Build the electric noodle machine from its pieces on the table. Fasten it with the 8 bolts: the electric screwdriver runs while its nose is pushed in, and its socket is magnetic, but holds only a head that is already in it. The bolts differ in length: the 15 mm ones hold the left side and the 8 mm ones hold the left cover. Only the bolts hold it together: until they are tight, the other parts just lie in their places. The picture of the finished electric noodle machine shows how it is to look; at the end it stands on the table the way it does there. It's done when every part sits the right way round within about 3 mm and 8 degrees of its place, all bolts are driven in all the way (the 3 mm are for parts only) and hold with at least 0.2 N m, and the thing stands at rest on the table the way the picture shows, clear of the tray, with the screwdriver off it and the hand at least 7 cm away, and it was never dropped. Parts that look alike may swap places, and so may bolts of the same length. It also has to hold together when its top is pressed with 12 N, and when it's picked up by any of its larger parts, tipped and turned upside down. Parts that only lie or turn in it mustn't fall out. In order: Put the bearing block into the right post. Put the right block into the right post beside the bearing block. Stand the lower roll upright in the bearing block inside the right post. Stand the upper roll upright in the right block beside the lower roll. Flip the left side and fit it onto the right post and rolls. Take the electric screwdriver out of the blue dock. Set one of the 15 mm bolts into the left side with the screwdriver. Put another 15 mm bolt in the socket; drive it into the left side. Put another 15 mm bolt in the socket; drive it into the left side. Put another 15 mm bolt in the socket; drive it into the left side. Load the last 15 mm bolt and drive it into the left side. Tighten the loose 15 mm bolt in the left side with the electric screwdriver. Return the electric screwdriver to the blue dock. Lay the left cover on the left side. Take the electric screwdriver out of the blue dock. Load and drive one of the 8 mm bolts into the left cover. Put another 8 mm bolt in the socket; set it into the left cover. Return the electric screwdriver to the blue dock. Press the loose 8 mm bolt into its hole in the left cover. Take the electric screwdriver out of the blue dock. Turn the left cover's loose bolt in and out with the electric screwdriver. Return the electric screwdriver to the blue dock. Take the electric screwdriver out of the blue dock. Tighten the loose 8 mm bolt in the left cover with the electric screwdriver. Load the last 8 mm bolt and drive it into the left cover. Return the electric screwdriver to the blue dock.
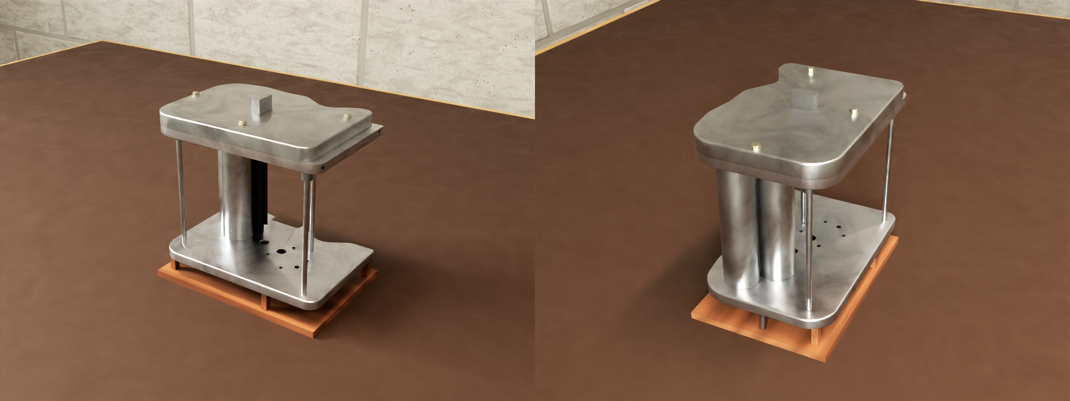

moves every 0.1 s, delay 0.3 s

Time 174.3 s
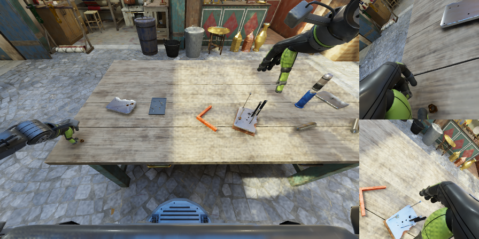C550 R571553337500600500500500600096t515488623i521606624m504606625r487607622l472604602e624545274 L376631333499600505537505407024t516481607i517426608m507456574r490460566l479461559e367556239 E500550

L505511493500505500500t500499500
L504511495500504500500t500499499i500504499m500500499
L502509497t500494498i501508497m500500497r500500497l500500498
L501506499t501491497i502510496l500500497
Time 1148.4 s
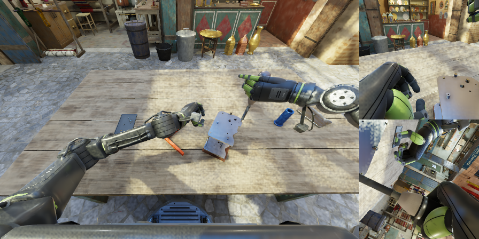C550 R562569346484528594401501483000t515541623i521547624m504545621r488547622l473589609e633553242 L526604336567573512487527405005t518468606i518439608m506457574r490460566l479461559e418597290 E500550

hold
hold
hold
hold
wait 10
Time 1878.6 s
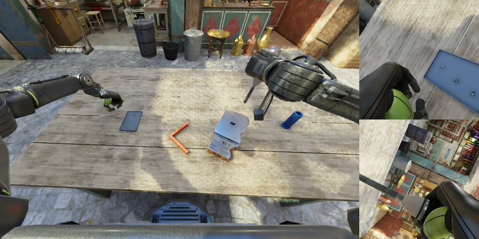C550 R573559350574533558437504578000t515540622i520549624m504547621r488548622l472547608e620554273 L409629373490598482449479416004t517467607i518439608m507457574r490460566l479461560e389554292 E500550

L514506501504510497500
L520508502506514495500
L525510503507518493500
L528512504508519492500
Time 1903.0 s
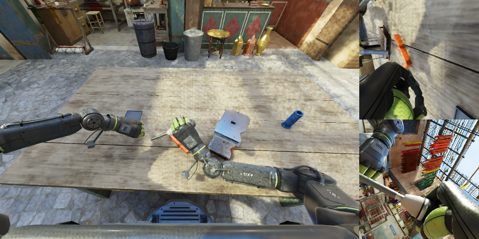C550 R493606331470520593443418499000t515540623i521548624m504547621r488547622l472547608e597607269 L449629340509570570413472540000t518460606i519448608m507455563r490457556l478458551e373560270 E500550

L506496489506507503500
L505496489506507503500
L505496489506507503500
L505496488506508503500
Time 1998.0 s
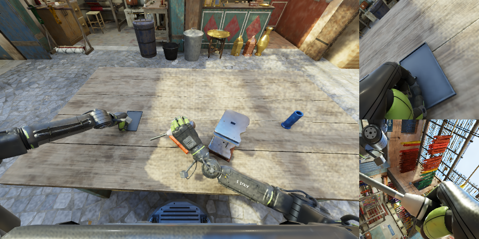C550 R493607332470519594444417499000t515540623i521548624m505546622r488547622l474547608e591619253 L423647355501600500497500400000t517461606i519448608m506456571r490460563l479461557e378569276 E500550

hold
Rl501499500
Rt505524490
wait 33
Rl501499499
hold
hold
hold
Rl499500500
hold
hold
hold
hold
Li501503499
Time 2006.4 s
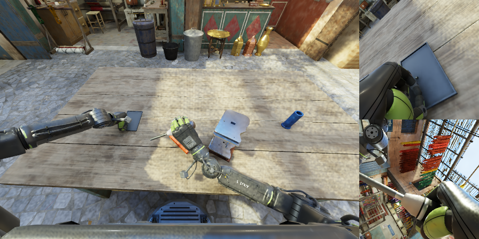C550 R493607332470519594444417499000t515540623i521548624m505546622r488547622l473546608e591619253 L423646355501600500497500400000t518461606i519448608m507455563r490457556l478458551e378568276 E500550

L503485497501503502500
L504487496502505503500
L505490495503506503500
L506493495503507504500
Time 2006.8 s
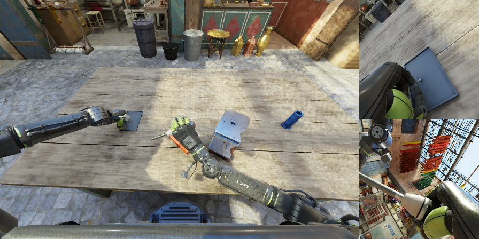C550 R493607332470519594444417499000t515540623i521548624m505546622r488547622l473546608e591619253 L424641355500600501495501400000t518461606i519448608m507455563r490457556l478458551e377567275 E500550

L506495495503507504500
L505497495503507504500
L505497495503508504500
L504497495503508505500
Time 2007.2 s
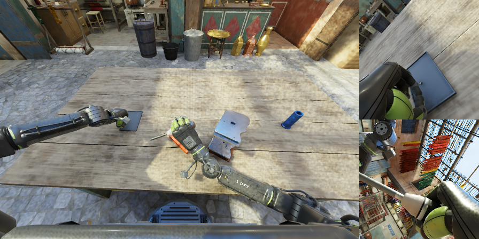C550 R493607332470519594444417499000t515540623i521548624m505546622r488547622l473546608e591619253 L425637353495600505486504401000t518461606i519448608m507455563r490457556l478458551e376565274 E500550

L505497494503508505500
L505498493503508504500t500496498
L505498493503507504500e498497498
L506498494503507504500
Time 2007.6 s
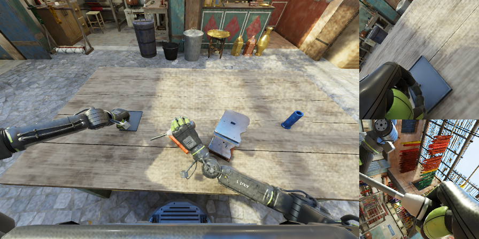C550 R493607332470519594444417499000t515540623i521548624m505546622r488547622l473546608e591619253 L427637352489599511473508404000t518461606i519448608m507455563r490457556l478458551e375565272 E500550

L506497494503508504500
L505497494503508504500
L505498494503507504500i501506496
L505498495503508504500
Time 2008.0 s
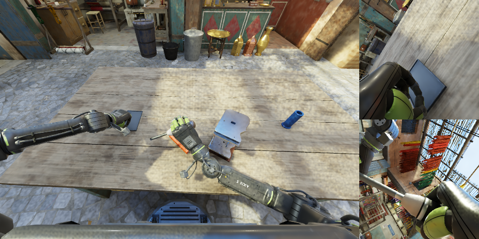C550 R493606332470519594444417499000t515540623i521548624m505546622r488547622l473546608e591619253 L429636350485597516463510408000t518461606i519448608m507455563r490457556l478458551e374564272 E500550

L505498495503508505500
L505497494503508505500
L505497493504507504500
L504497494504507504500
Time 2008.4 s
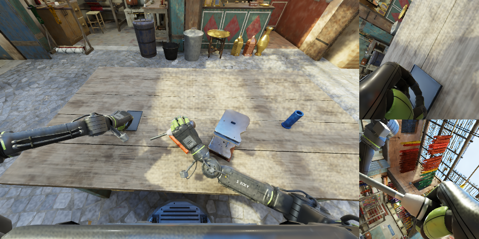C550 R493606332470519594444417499000t515540623i521548624m505546622r488547622l473546608e591619254 L430635348481596523452511413000t518461606i519448608m507455563r490457556l478458551e373564270 E500550

L504497494503508504500
Rt504524490 L505497494503508504500
Rl500499500 L505498494503508504500
L505498494503508505500
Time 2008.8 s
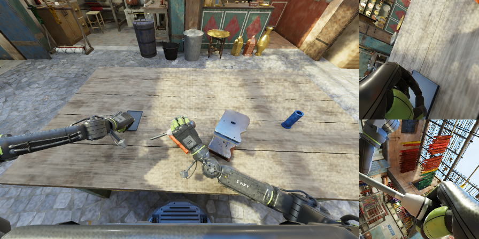C550 R493606332470519594444417499000t515540623i521548624m505546622r488547622l473546608e591619254 L432634346478593530442512419000t518461606i519448608m507455563r490457556l478458551e373564269 E500550

L505497494503507505500
L505497494503507504500
L506497493503508504500
L505497493503508504500
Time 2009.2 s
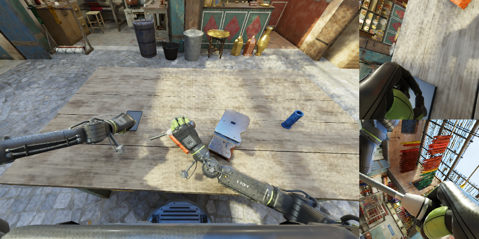C550 R493606332470519594444417499000t515540623i521548624m505546622r488547622l473546608e591619254 L433634344476590537432511427000t518461606i519448608m507455563r490457556l478458551e372564267 E500550

L505497494503507504500
L505497494503507505500
L506498494503508505500
L505497494504508504500
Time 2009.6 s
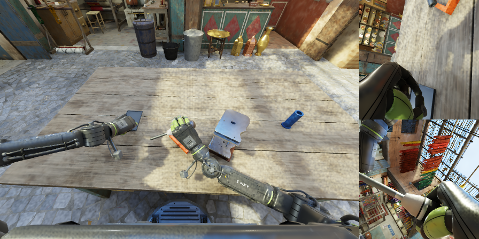C550 R493606332470519594444417499000t515540623i521548624m505546622r488547622l473546608e591619254 L435633342475587543424510436000t518461606i519448608m507455563r490457556l478458551e371563266 E500550

L505497494503508504500
L505498494503508504500
L505498495503508504500e499496500
L504498494503507505500
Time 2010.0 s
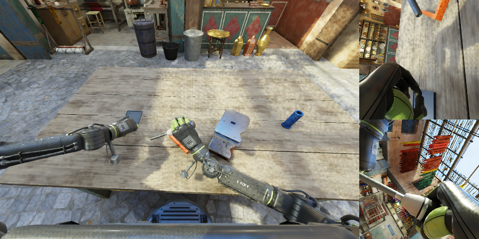C550 R493606332470519594444417499000t515540623i521548624m505546622r488547622l473546608e591619254 L437632340475583551416508446000t518461606i519448608m507455563r490457556l478458551e371563265 E500550

L504497495504507505500t499496498
L504498494503508504500
L505499494503508504500
L505497494503507504500
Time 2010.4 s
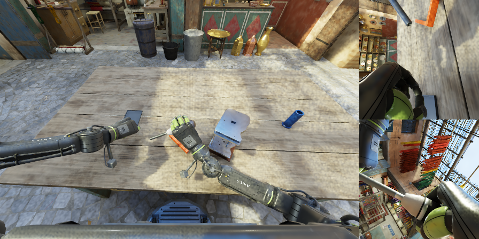C550 R493605332470519594443418499000t515540623i521548624m505546622r488547622l473546608e591619254 L439630338475578557411504456000t518461606i519448608m507455563r490457556l478458551e370561265 E500550

L505497494503508504500
L504497494503508504500
L504498494503507505500
L504498494503507505500
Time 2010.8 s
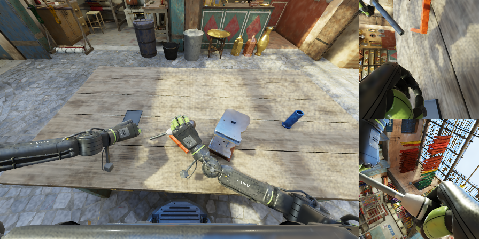C550 R493605332470519594444417499000t515540623i521548624m505546622r488547622l473546608e591619254 L441630336478574563406501466000t517461606i519448608m507455563r490456556l478458551e370561264 E500550

L504498495503508504500
L503497495503508504500
L504497495503508504500
L505497494503508504500t500496499
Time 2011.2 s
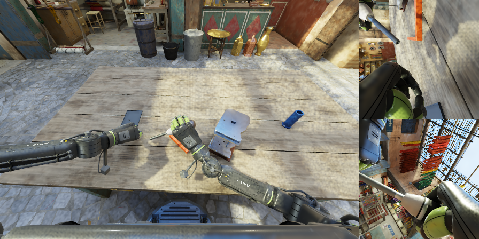C550 R493605332470519594444417499000t515540623i521548624m505546622r488547622l473546608e591619254 L442629334480570569403495477000t517461606i519448608m507455563r490456556l478458551e369561263 E500550

L505497494504508505500
L504497494504507505500
L504497495503507504500
L504497495503508504500
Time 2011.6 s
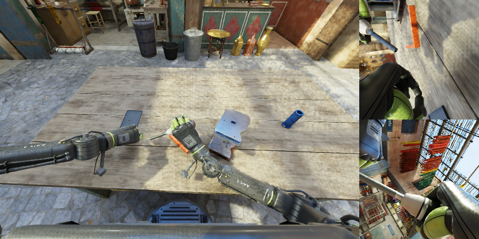C550 R493605332470519594444417499000t515540623i521548624m505546622r488547622l473546608e591619254 L444628332485565574401491489000t517461607i519448608m507455563r490456556l478458551e369560261 E500550

L504498495503508504500
L503498495503507505500
L504498495503507505500
L504498495503508504500
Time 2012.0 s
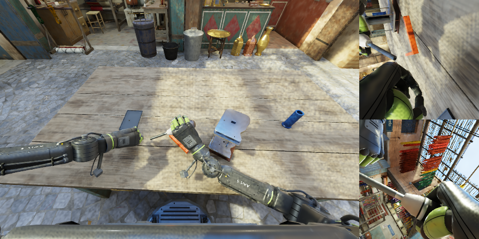C550 R493605332470519594444417499000t515540623i521548624m505546622r488547622l473546608e591619254 L446627330490560579401484500000t517461607i519448608m507455563r490457556l478458551e368559261 E500550

L504497495503508504500
L504498495503508504500
L505498495503508504500
L505498495503507505500
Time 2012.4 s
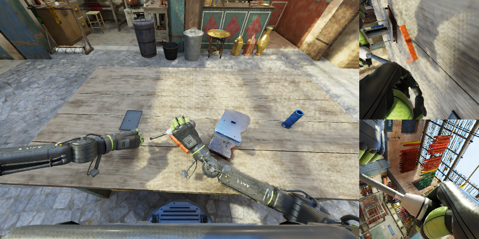C550 R493605332470519594444417499000t515540623i521548624m505546622r488547622l473546608e591619254 L447627329495556582403478509000t517461607i519448608m507455563r490456556l478458551e368558260 E500550

L505497494503507505500
L504497494503508504500
L504497494503508504500
L504497494503507505500
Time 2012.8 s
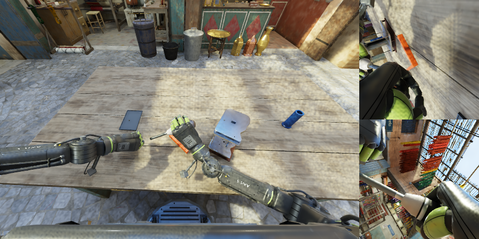C550 R493605332470519594444417499000t515540623i521548624m505546622r488547622l473546608e591619254 L449626327501552585406471519000t517461607i519448608m507455563r490457556l478458551e368556261 E500550

L504498494503508505500
L504498495503508504500
L504498496503507504500
L503498497502505503500e500499500
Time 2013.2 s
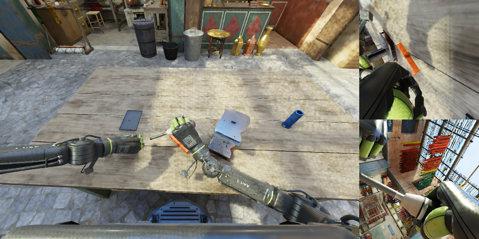C550 R493605332470519594444417499000t515540623i521548624m505546622r488547622l473546608e591619254 L451625325507549587411464528000t517461607i519448608m507455563r490457556l478458551e368554261 E500550

Re499497498
hold
hold
hold
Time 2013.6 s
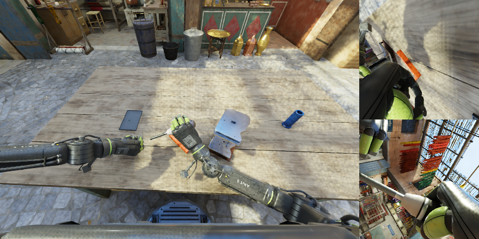C550 R493605332470519594444417499000t515540623i521548624m505546622r488547622l473546608e591619254 L452624324513546588416459534000t517461607i519448608m507455563r490456556l478458551e368552261 E500550

hold
hold
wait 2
L502499498501502502500
L503500497502505503500
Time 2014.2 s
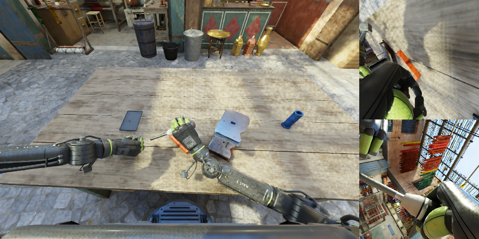C550 R493606332470519594444417499000t515540623i521548624m505546622r488547622l473546608e591619253 L452626324513546588416459534000t517461607i519448608m507455563r490456556l478458551e368553261 E500550

L504499496503507504500e500499501
L504499495503508505500
L504498495503508505500
L504496496504508504500
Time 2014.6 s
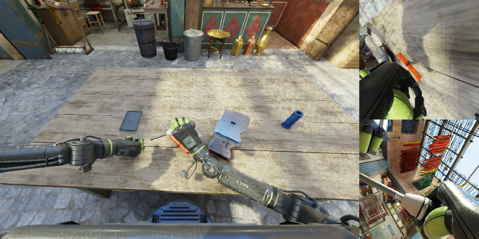C550 R493606332470519594444417499000t515540623i521548624m505546622r488547622l473546608e591619253 L453626323516545588418456537000t517461607i519448608m507455563r490457556l478458551e369553262 E500550

L504497496503508504500e501496502
L504497495503508504500
Rl499499499 L504498494503508505500
L504498494503507505500
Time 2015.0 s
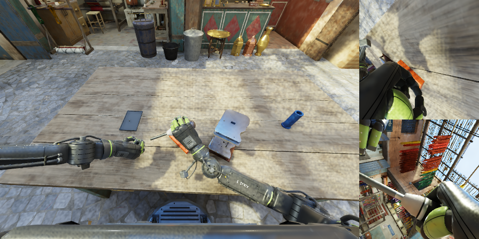C550 R493606332470519594444417499000t515540623i521548624m505546622r488547622l473546608e591619253 L454625321524541588426448544000t517461607i519448608m507455563r490456556l478458551e369551263 E500550

L504497495503507504500
L504497495503508504500e502495503
L504498496503508505500
L504498496503507505500e501498502
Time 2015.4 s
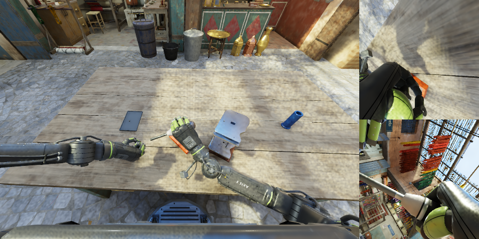C550 R493607332470519594444417499000t515540623i521548624m505546622r488547622l473546607e591619253 L456625319531539587435442549000t517461607i519448608m507455563r490456556l478458551e370549264 E500550

L504498496503507504500
L505497495503508504500
L506496498503508504500
L505499500503506504500
